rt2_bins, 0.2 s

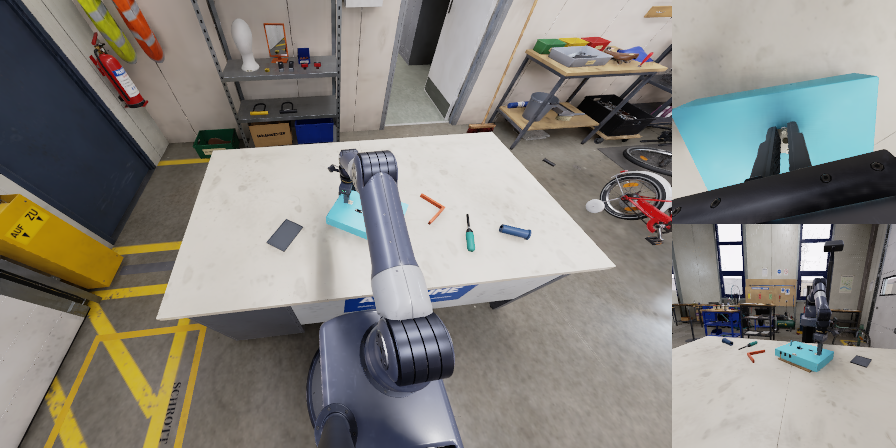R 699 25 82, 0 0 -100, 91 -41 0, 12. Base. Head -6 54. Camera 15 146 842, 58 -6 -81, -10 -99 0

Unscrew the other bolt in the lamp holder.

0 128 128 128 128 128 128 255 128 128 128 128 128
